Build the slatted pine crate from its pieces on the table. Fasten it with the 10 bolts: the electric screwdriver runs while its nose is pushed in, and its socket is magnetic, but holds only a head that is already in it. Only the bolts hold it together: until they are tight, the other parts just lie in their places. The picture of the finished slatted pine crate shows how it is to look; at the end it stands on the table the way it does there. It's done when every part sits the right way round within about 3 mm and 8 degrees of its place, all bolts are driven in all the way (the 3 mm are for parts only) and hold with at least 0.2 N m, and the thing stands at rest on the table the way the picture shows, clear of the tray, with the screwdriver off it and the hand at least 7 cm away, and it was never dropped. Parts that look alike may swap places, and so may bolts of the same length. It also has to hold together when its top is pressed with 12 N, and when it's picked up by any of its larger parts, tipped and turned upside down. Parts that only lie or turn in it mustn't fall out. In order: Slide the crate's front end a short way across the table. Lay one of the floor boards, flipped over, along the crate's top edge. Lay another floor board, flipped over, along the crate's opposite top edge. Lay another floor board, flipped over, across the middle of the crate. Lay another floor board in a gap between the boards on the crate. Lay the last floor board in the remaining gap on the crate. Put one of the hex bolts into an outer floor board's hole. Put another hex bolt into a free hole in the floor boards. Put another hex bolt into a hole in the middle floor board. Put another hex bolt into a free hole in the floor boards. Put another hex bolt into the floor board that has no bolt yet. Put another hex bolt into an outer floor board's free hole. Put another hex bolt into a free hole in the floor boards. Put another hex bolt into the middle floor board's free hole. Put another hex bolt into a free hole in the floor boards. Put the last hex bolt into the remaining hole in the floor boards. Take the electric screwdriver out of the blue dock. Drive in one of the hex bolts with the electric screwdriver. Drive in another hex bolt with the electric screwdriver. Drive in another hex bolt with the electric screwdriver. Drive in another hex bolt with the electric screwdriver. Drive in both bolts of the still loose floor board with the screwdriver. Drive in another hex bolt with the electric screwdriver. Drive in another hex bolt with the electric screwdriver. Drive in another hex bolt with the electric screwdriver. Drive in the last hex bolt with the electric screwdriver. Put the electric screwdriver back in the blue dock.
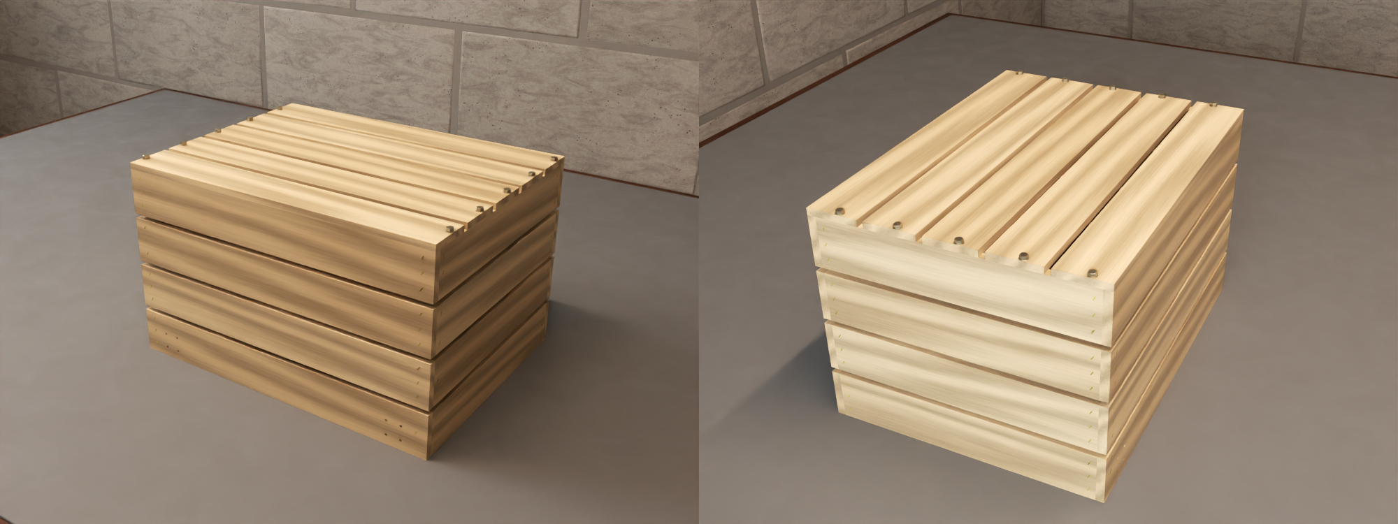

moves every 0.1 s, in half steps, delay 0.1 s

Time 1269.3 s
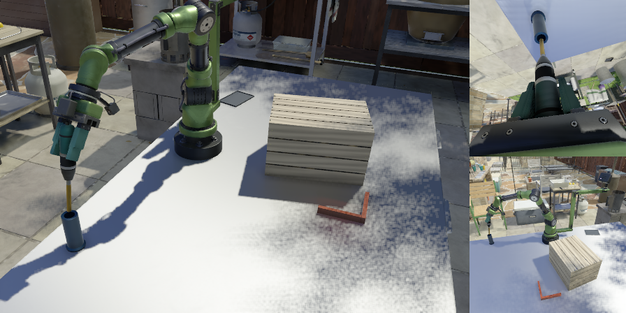C531 R407623453474580445588497453038e477562538

R491542486508500496500e505534448
R489548481514500493500e504550430
R491550478516500493500e502556430
R495550482514500493500e503554440
R497544490510500495500e504542458
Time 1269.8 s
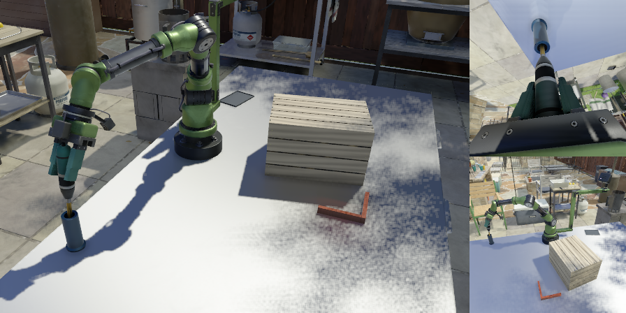C531 R405635449478586454588498453038e479574521

R500538494506500498500
R496530494508500496500e493528476
R494524494510500495500
R494516496508500498500e495524480
R500512496
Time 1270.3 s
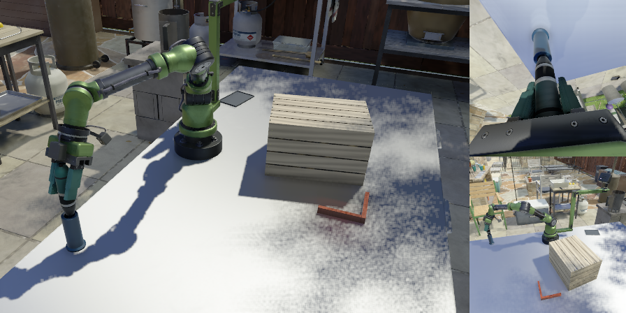C531 R404645447481590462588498453038e477582515

R500510498e505514490
R500506500
hold
hold
hold
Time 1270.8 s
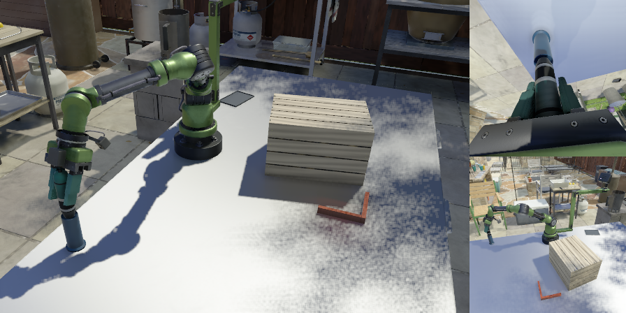C531 R404647447481590462588499453038e478584513

hold
hold
hold
hold
R502500500500500498523
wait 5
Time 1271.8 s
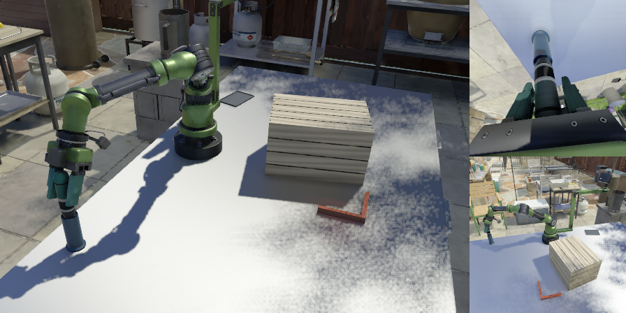C531 R405647446482590461588498453062e478584513

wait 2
R500498502
R502490506
R505476510
R507462516e513484513
R507450522
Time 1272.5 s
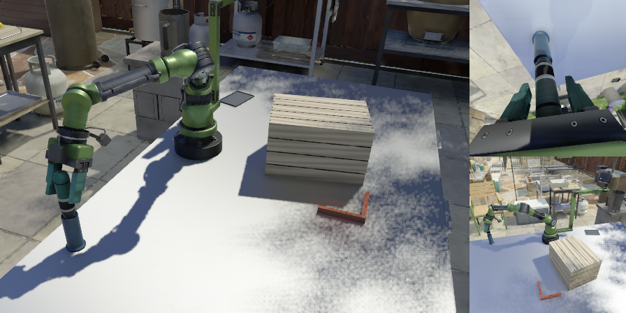C531 R405642449482590461588498453061e479581515

R511438525
R511434525
R509438522
R509450518
R507466514
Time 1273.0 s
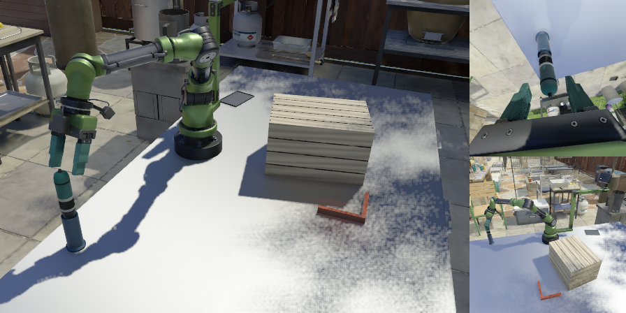C531 R408627454482590461588498453061e482573523

R504482508
hold
hold
R500500500
hold
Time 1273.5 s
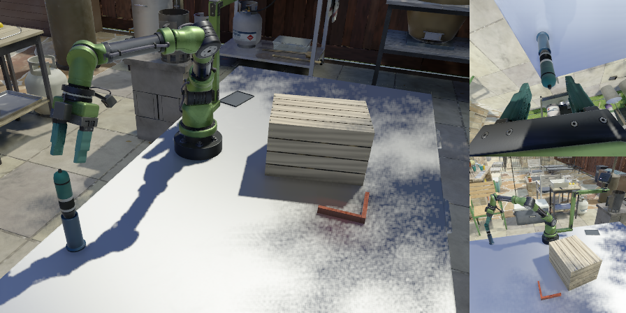C531 R409623456482590462588498453061e482572524

hold
hold
hold
hold
hold
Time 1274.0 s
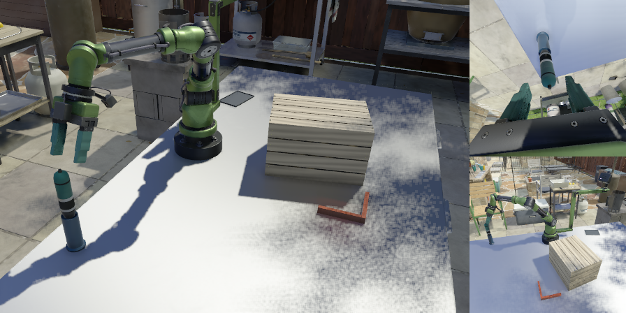C531 R409623456482590462588498453061e482572524

done
